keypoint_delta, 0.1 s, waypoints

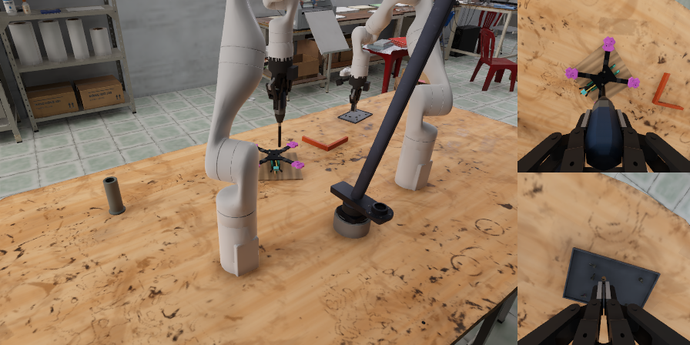R 432 622 1613, -2 100 -1, 48 2 88, 2. L 67 424 1142, 2 100 1, 55 -2 83, 34. Camera 1433, 0 52 86, 100 0 0

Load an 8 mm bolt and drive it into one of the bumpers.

R490481484494498492487499486 L495491495508496504517502522
